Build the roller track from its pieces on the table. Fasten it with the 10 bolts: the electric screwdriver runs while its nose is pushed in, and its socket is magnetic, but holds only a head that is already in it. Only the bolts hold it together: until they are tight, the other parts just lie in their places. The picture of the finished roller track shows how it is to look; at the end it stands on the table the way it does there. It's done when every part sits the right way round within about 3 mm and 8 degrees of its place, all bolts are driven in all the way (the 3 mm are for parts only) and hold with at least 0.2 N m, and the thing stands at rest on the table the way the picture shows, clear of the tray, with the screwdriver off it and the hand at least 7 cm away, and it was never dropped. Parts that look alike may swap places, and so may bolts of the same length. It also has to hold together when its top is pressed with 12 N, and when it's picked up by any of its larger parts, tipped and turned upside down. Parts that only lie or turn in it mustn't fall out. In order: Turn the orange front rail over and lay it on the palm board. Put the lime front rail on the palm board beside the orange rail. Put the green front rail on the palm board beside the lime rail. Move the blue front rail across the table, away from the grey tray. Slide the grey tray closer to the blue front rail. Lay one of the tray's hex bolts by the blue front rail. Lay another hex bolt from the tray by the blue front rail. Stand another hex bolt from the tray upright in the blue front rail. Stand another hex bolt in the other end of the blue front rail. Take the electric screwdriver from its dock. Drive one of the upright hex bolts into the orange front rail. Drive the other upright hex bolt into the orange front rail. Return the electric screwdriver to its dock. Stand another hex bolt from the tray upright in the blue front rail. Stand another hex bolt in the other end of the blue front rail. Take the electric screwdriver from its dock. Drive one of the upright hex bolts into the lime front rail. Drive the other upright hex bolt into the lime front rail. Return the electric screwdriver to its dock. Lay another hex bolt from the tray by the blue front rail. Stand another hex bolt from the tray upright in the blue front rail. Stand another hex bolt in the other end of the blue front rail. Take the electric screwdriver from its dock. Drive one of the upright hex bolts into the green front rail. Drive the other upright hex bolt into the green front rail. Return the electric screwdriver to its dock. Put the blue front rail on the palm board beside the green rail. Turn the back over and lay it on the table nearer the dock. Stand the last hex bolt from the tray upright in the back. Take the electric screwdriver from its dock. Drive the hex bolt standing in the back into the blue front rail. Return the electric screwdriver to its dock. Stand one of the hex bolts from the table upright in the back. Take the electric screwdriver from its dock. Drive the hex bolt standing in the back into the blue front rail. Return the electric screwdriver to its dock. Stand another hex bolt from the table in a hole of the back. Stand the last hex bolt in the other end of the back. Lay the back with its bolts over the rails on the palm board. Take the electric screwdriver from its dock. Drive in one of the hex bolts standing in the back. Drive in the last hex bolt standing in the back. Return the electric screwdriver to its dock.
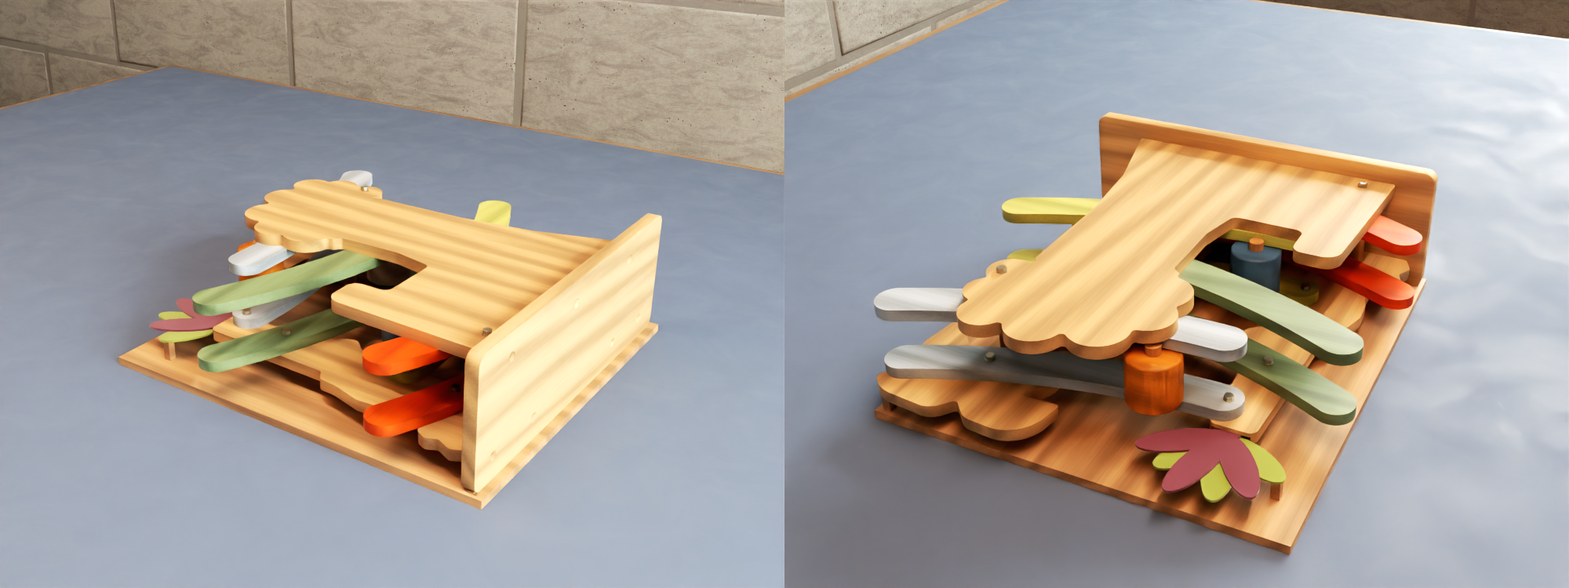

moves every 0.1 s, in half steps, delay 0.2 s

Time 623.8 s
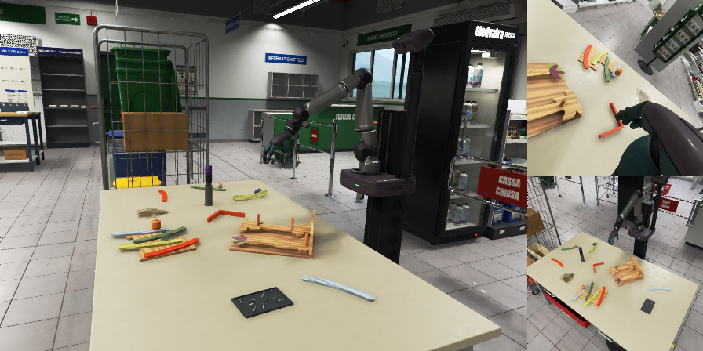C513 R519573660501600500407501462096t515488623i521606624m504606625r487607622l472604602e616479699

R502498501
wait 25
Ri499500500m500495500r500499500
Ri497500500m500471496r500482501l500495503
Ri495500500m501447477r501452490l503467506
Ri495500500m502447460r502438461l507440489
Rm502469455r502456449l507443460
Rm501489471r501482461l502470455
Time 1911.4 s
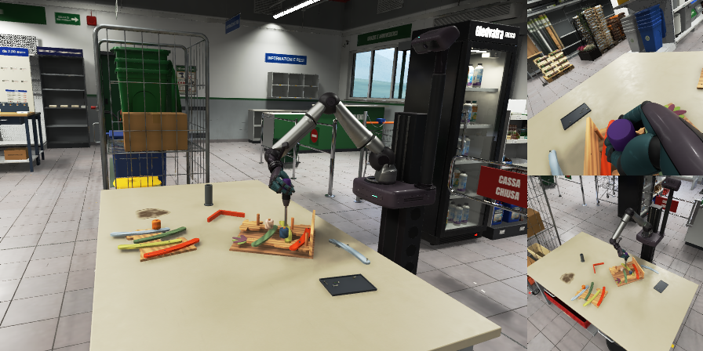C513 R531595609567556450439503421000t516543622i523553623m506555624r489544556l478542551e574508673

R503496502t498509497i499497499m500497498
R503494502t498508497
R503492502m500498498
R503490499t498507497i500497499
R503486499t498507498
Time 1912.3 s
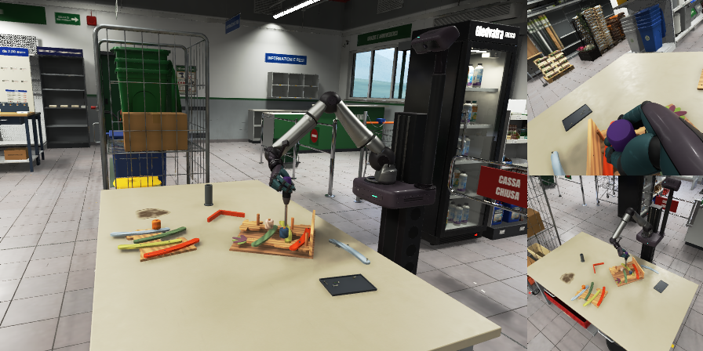C513 R531592609567555450439504421000t516542623i523554624m506556624r489544556l478542551e576507673

Ri499498500
R502498501m500497498
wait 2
Rt499507497
hold
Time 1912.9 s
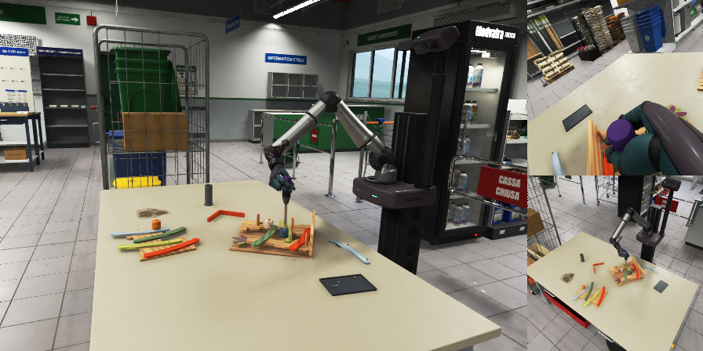C513 R531592609567555450439504421000t516542623i523555625m506556624r489544556l478542551e576507673

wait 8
Rm500498499
Rt499507498
hold
hold
hold
hold
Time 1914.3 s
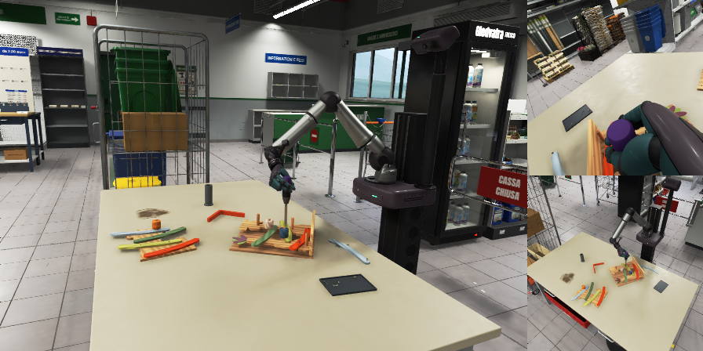C513 R531592609567555450439504421000t516542623i523555625m506556624r489544556l478542551e576507673

hold
hold
hold
hold
hold
hold
hold
Rt500508497
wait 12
Ri500496499
hold
hold
Ri499497499
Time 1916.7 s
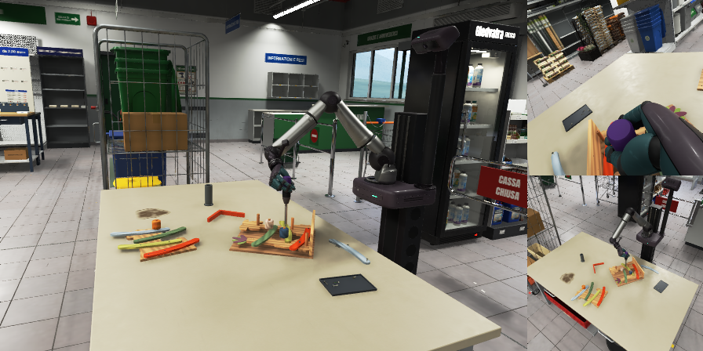C513 R531592609567555450439504421000t516542623i524555625m506556624r489544556l478542551e576507673

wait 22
Rt500507498
hold
hold
R504492501501500503500t500508497
R508484496501500506500
R517470489503500509500
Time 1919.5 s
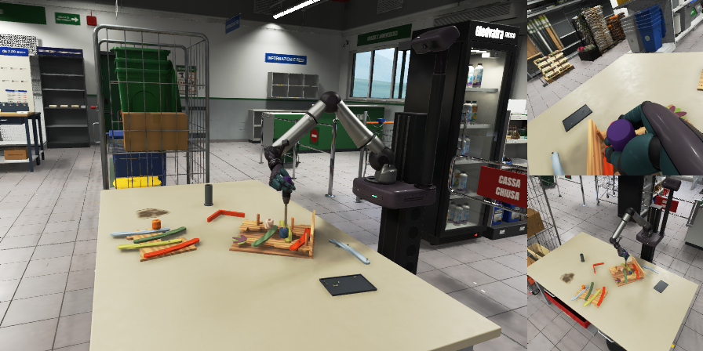C513 R531592609567555450439504421000t516542623i523555625m506556624r489544556l478542551e576506673

R528454483507500514500
R548442471510500518500
R568436459512500522500
R584438445512496522500
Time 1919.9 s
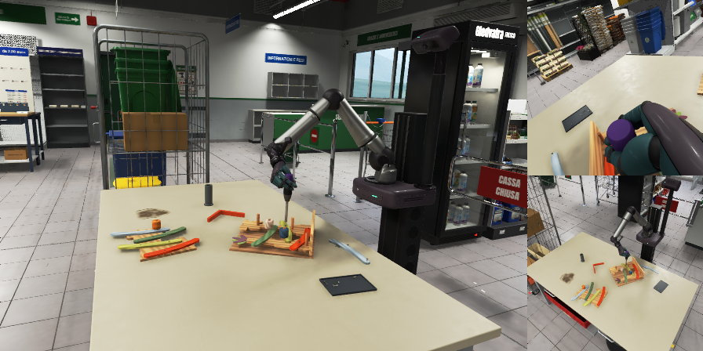C513 R533588608565559451438503421000t516542623i523555625m506556624r489544556l478542551e580503672

R593446435513494520500
R597458425512490515500
R596466420509488508500
R595476417507486504500
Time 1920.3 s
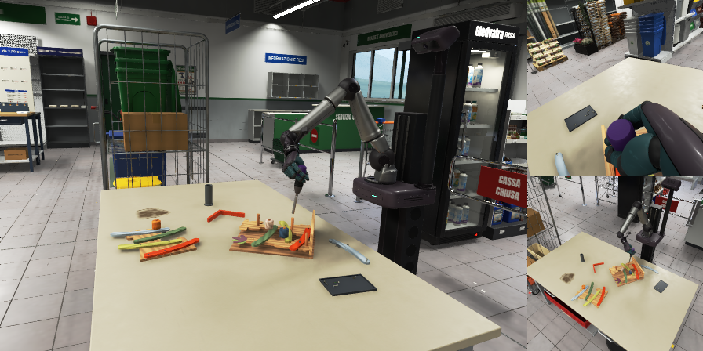C513 R547578597557571458440501420000t516542623i523555625m506556624r489544556l478542551e600489666

R594484416504484501500
R595494414501482498500
R593500413501480496500
R589506415500478493500
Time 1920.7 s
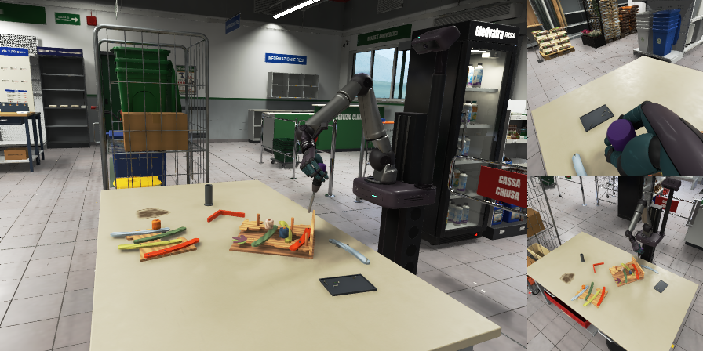C513 R564574583559573466447503415000t516542623i523555625m506556624r489544556l478542551e607486661

R587508416499476490500
R584514416496476488500
R584522416494476487500
R580532419494474484500
